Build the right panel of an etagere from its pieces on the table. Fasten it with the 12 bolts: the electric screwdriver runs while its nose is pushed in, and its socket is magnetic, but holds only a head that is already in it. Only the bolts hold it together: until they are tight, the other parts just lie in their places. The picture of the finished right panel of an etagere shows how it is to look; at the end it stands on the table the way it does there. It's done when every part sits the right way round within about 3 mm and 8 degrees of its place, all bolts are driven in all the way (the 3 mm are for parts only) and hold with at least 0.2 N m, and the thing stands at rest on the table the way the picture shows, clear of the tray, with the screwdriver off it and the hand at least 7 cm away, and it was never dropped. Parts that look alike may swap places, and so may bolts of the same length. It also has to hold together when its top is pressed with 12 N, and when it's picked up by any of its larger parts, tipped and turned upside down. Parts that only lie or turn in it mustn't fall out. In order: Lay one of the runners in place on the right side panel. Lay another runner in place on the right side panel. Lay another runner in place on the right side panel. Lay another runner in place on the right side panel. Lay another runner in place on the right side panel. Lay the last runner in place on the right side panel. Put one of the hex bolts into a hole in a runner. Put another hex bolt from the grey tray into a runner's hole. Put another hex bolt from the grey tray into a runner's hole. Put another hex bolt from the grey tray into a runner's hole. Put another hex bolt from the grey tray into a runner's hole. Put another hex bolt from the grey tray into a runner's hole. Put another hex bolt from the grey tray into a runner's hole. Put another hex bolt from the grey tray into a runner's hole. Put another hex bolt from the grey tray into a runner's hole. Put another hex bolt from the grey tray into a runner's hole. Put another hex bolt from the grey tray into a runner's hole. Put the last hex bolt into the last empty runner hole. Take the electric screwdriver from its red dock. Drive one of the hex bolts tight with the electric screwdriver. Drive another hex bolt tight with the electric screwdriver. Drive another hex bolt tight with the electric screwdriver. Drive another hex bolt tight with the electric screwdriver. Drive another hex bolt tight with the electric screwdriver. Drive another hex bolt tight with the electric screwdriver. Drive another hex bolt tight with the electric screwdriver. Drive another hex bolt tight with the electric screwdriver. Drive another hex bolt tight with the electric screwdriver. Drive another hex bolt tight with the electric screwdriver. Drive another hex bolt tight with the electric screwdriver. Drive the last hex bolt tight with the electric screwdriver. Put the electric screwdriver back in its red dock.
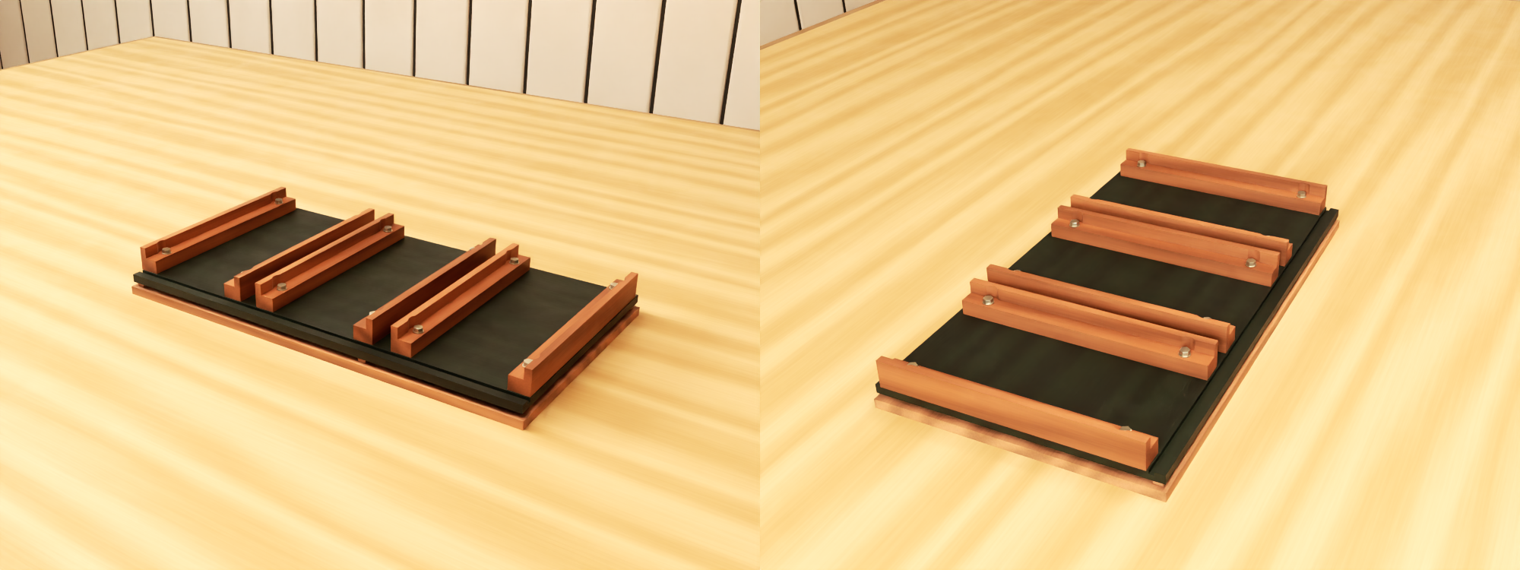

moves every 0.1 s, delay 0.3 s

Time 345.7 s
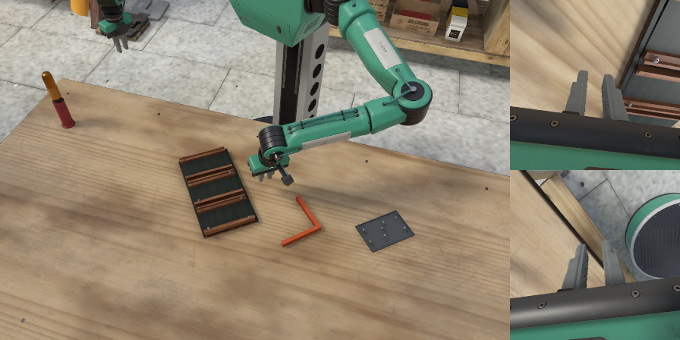C551 R376745598500600500568500573018e386681690 L510763457493598520406500465018e601691464

L549500478483500493500
L549500478483500494500
L549500477484500494500
L550499477484500494500
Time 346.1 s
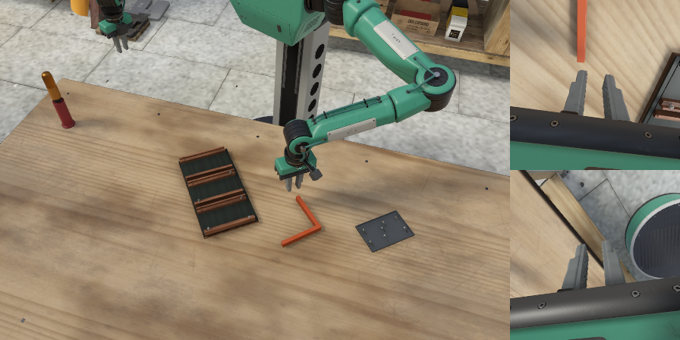C551 R376745598500600500568500573018e386681690 L531763447502600496406500465020e616684470

L551498477483500493500
L549500477483500493500
L549503477483500494500
L548505478484500494500
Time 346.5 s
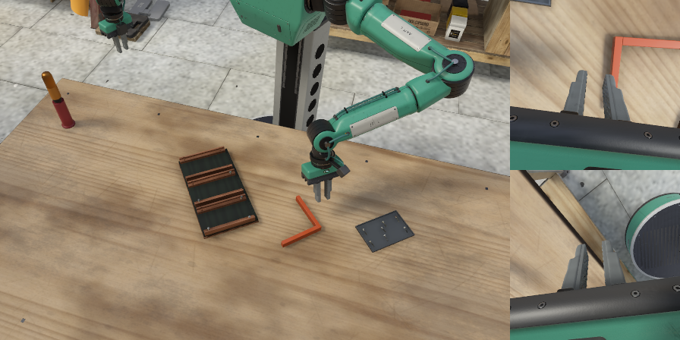C551 R376745598500600500568500573018e386681690 L550763438510596474406500465020e629680478

L548506479484500494500
L548507478484500494500
L548508479484500494500
L543510482486501495500
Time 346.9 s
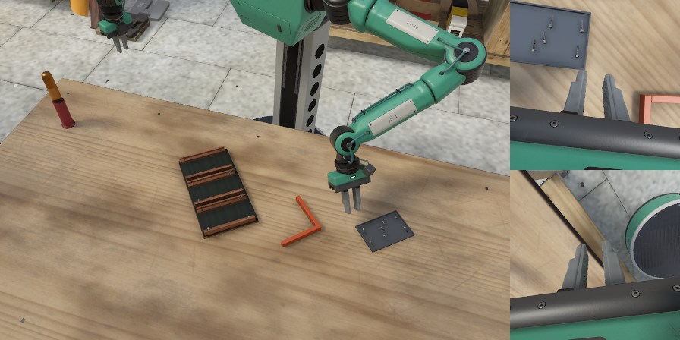C551 R376745598500600500568500573018e386681690 L573765426519584449406501465020e638675486

L534510485488500496500
L523510490492500497500
L511509495496500499500
L505506499498500499500
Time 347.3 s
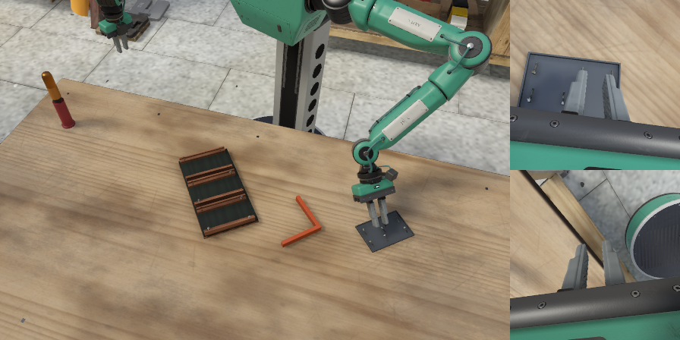C551 R376745598500600500568500573018e386681690 L591768418524571434406500466020e642673491

L501501500
hold
hold
L500499501
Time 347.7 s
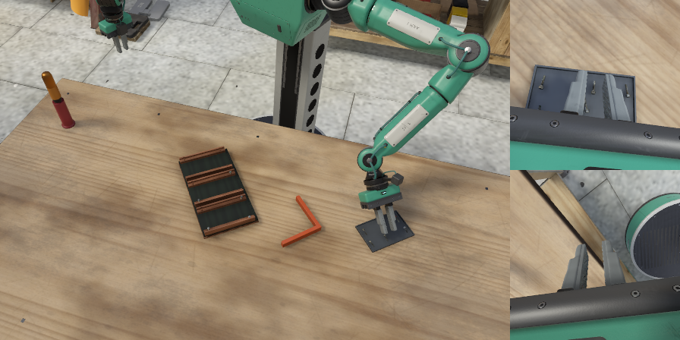C551 R376745598500600500568500573018e386681690 L597772415526564428406500466020e641674490

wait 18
L500499501500500500496
L500502501
L500507501
L500512501500501500500
L499514500
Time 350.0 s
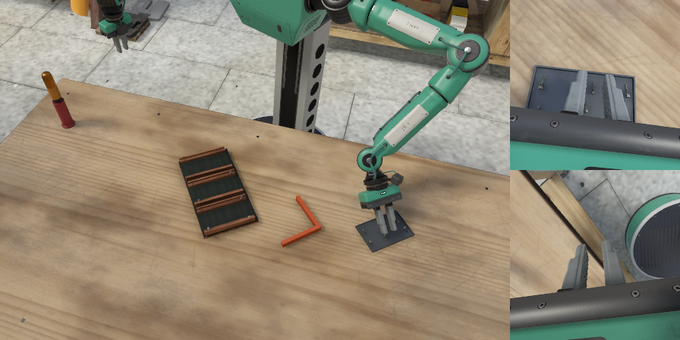C551 R376745598500600500568500573018e386681690 L597772415527564428406500466016e641674490

L499512501
L500508501500500500503
L500504501
L500501501500500500496
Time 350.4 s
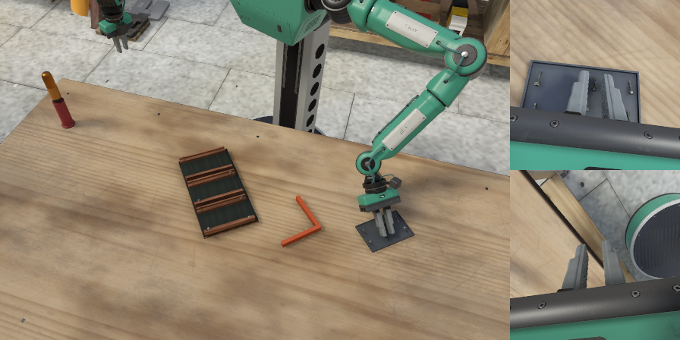C551 R376745598500600500568500573018e386681690 L597777415526564428406500467016e639676488

hold
hold
L501501501500501500496
hold
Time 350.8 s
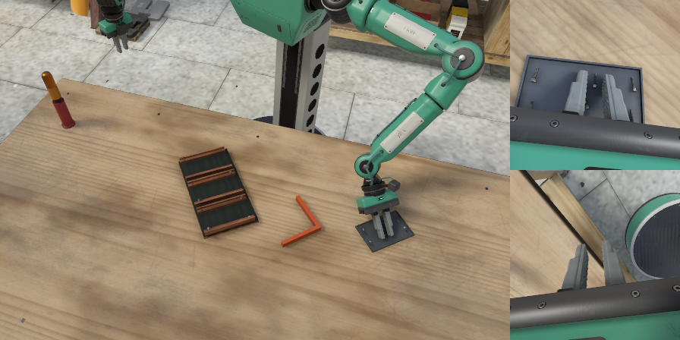C551 R376745598500600500568500573018e386681690 L597779415526564428406500466019e639677487

L501501501500500500497
hold
L501501501501500500497
hold
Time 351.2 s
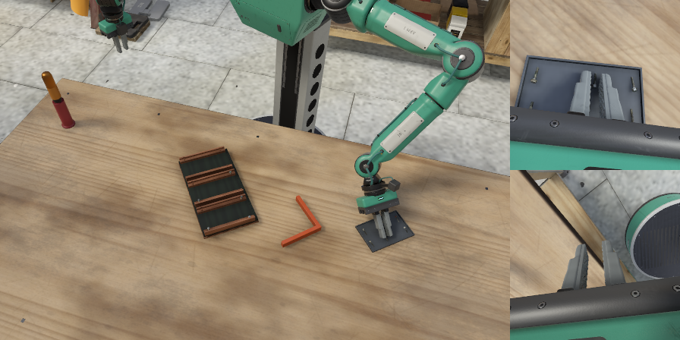C551 R376745598500600500568500573018e386681690 L597779415525564427406500467011e639677487

L501501501
hold
hold
hold
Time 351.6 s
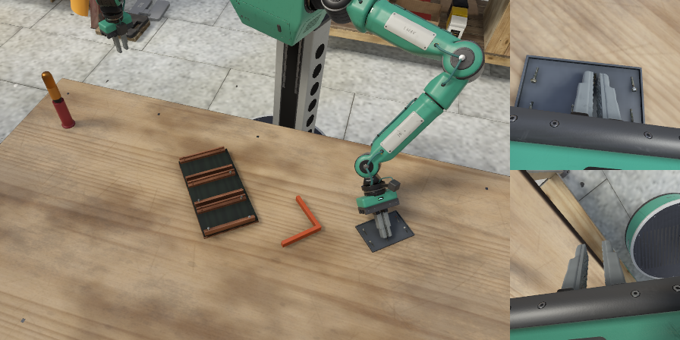C551 R376745598500600500568500573018e386681690 L597779415525564428406500467006e639677487

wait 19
L500498501
L500493501
L493486502502500501500
L485482505504500502500
L474483508507500503500
L463487512510500503500
L454489514512500504500
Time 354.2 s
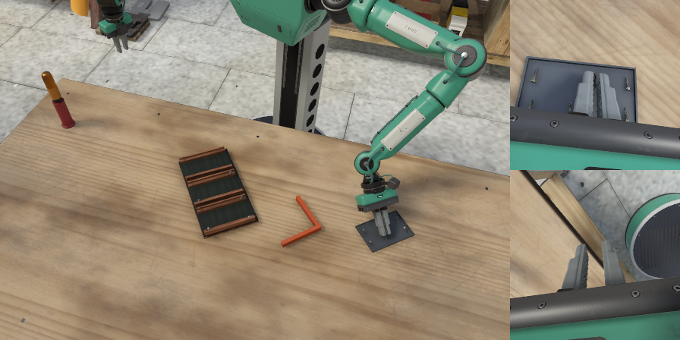C551 R376745598500600500568500573018e386681690 L596777415525565429406500467006e640676488

L452490514512499505500
L451491515513500505500
L454492517513500504500e482507483
L453492518513500505500
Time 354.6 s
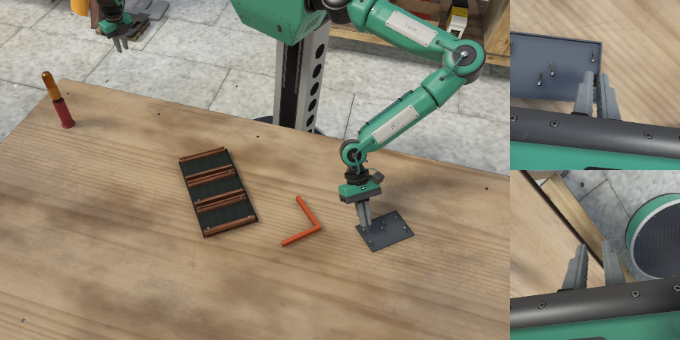C551 R376745598500600500568500573018e386681690 L578770420521577440406500467006e638676487

L452492517513500505500
L452494516513500505500
L451494515513500505500e471507479
L451495515513500505500
